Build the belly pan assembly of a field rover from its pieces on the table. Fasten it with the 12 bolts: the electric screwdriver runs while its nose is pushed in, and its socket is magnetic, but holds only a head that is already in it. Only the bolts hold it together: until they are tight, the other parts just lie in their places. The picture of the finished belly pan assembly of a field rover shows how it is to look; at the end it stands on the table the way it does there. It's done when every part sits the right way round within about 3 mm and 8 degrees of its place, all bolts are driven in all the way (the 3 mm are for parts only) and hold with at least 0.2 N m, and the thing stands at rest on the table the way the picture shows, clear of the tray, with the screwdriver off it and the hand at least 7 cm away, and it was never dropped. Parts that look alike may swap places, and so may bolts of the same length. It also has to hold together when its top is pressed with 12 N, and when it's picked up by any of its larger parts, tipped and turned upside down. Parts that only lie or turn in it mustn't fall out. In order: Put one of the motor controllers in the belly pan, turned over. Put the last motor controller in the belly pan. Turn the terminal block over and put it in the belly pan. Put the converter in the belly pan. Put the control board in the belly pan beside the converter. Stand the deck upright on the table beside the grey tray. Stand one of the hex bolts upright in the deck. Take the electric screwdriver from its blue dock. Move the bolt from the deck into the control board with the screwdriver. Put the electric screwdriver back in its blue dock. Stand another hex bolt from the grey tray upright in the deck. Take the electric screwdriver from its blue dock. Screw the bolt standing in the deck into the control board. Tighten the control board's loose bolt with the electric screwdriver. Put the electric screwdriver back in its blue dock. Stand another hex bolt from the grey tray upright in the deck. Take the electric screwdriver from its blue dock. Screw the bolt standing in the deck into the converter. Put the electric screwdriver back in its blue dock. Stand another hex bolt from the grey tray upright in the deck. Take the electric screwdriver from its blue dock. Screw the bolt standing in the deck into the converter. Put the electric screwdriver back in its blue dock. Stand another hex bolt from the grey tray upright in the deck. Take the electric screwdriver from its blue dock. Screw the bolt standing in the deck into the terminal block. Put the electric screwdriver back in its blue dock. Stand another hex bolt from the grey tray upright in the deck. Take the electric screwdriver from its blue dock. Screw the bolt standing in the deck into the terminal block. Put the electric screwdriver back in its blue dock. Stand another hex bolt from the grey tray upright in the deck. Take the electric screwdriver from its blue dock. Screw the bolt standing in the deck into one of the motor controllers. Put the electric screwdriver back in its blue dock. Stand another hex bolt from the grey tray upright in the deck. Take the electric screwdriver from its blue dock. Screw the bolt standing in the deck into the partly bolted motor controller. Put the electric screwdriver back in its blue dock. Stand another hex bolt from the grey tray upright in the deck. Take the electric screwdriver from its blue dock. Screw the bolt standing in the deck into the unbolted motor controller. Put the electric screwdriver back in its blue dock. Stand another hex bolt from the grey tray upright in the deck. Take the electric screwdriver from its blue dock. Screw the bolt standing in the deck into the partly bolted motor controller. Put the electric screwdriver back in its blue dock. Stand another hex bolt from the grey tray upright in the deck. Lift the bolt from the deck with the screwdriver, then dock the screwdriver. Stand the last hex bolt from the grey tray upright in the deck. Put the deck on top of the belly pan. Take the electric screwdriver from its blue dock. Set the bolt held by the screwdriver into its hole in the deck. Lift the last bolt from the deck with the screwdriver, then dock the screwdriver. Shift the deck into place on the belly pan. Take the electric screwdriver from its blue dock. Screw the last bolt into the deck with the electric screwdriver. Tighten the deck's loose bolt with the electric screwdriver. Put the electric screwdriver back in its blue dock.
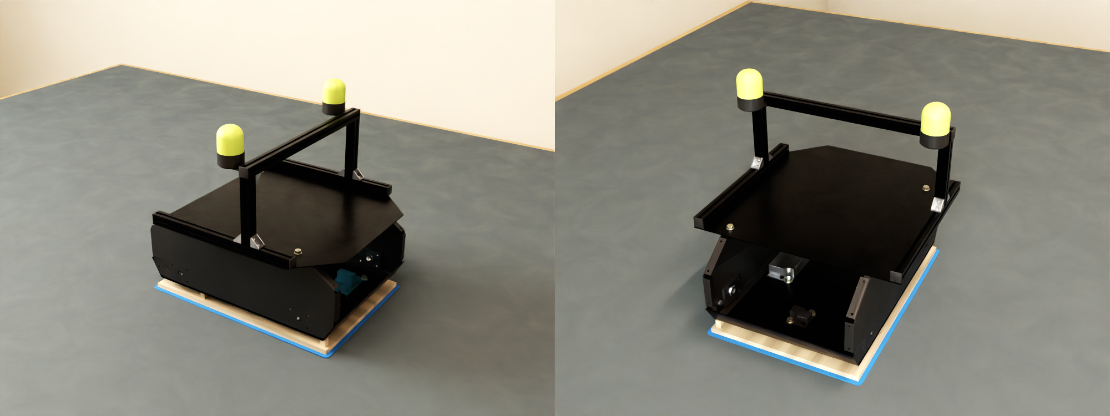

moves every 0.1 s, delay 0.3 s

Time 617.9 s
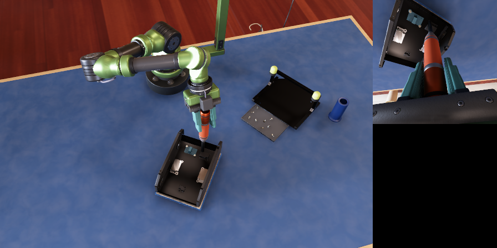C555 R514727405514593466594499535034e433694437

hold
R501504500
hold
R501504501
R500504501
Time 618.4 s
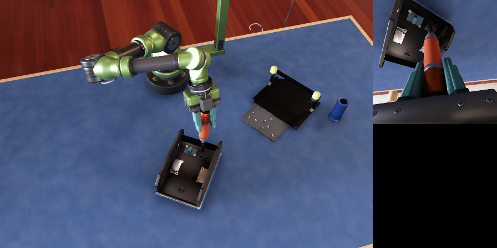C555 R514727405514593467594499535034e433695436

hold
R499504500501500500500
hold
hold
hold
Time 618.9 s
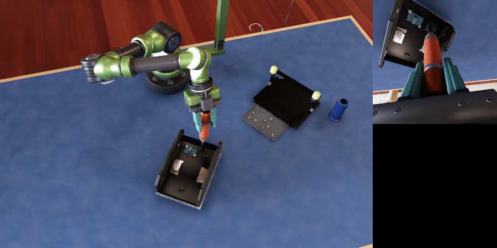C555 R514727405513593466594499535034e433695436

hold
hold
hold
hold
hold
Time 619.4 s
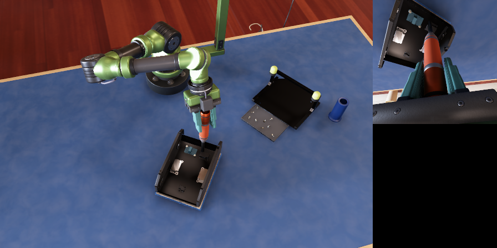C555 R514727405514593466594499535034e433695436

hold
hold
hold
hold
hold
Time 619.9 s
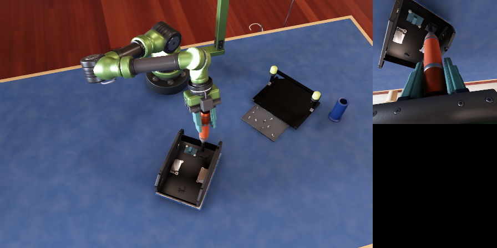C555 R514728405514593466594499535034e433695436

hold
hold
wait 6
R499500500
R499496500
R499494500
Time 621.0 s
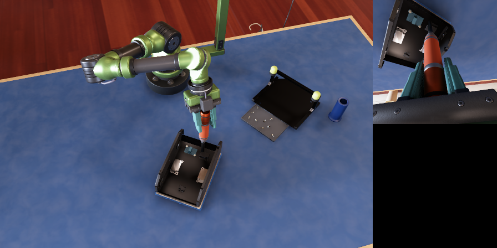C555 R514728405514593466594499535034e433695436

R500491501
R500492501
hold
hold
hold
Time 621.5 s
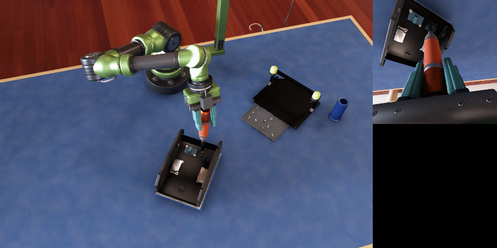C555 R514725405513593467594499535034e433694437

hold
R500499500
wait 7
R500496500
R500490500
R500482499
R499472499e504486503
R500465500
R502463501
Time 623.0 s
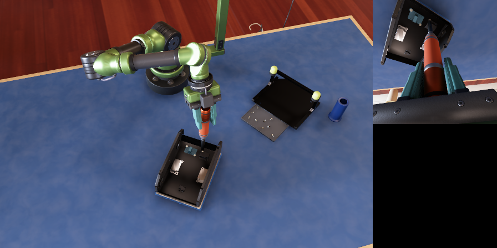C555 R514724405513593467594499535034e433692437

R509467501499498500500
R520475500499495500500
R531485500499493500500e525490488
R541493502499491499500
R547498503499489499500
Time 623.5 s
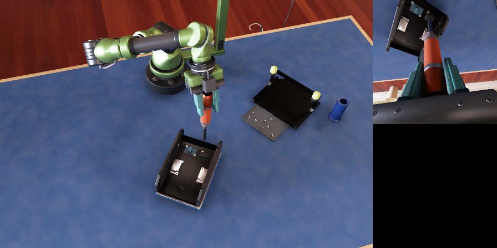C555 R516706405514593467593499536034e438681440

R549500504499489499500e537499483
R550501506499489499500
R549501509499489499500
R549500511499489499500e538500490
R549500511499489499500
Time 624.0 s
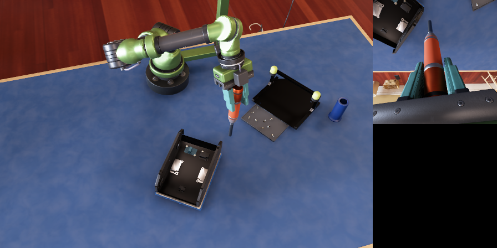C555 R538702406520593469585499552034e455678432

R550499511499489499500
R549498513499490499500e542500498
R549498514499490499500
R548500515499490499500
R547501517499490498500
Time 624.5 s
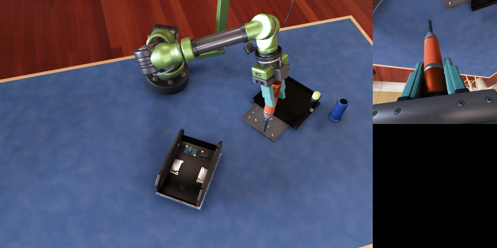C555 R566702412527592472573499569034e477676427

R546502519499490498500e539506506
R546502520499490499500
R545501521500490499500
R544499522500490499500
R544499524499491498500e540506519
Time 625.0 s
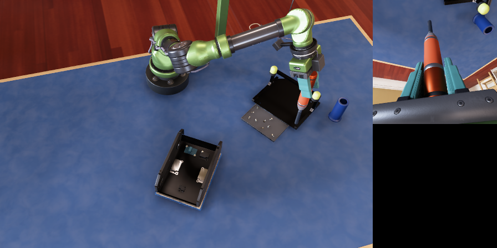C555 R589702420533591476560499580034e500677429

R544499526499491498500
R543500527499490499500
R540501527499491499500
R537502526500492498500
R531506522500493499500
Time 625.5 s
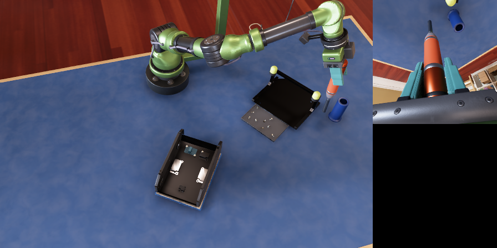C555 R617703434539591483543499590034e522679439

R522513515499495499500
R514519508500497500500e510515502
R508524502
R505525499501500503500
R505524497501500505500
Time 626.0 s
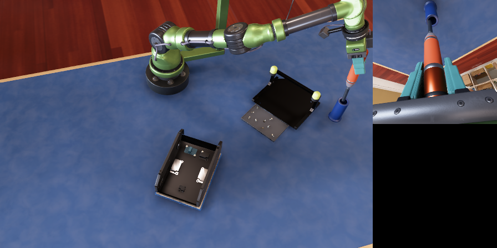C555 R635706446542590488530499596034e538682454

R505522498501500505500
R505518499501500503500
R504516499501500502500
R501514500
R499512500
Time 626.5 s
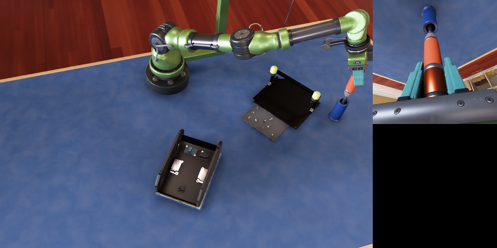C555 R638719446537593490529499596034e543690456

R499510500
R500508500
R500506500
R500503500
R500501500
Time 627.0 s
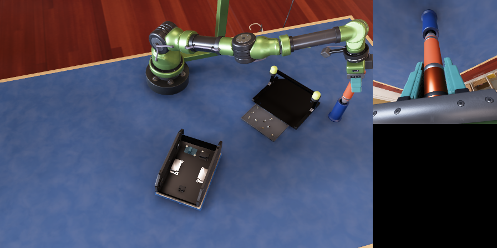C555 R639727446535593491529499596034e544693455

hold
hold
hold
R500500500500500500518
hold
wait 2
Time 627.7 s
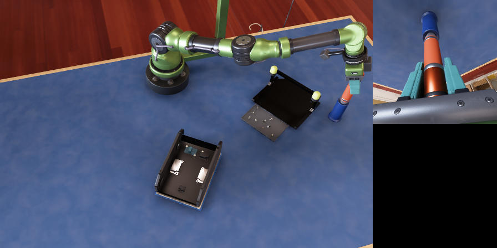C555 R639729446535593491529498596034e544694454

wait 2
R500499500
R501492500
R500482500
R495473502
R490468504
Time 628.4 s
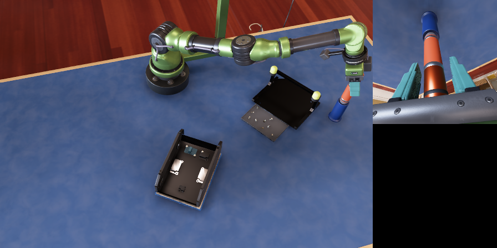C555 R639729446535593491529498596052e544694454

R488470504e493487499
R489477503
R494488501
R498496500
hold
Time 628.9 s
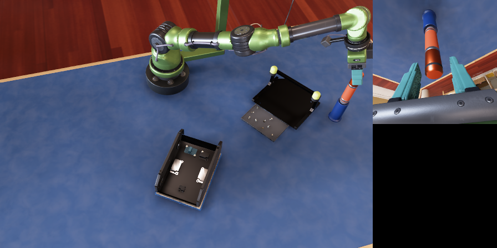C555 R637716447535593491529498596052e543687457

hold
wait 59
R499500500500499500503
R495503501500493501500
R489507501500486502497
R480514502500476503500
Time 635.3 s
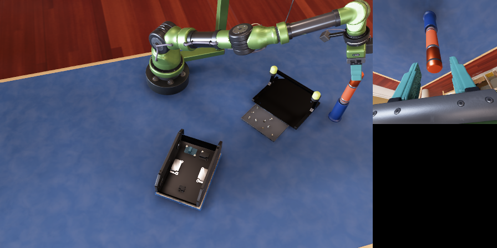C555 R634712448535593491529498596052e542685456

R473519503500466504492
R469522503500460505500e478511469
R466525502499458505495
R465526502498457505500
R465526502497457505500e483508483
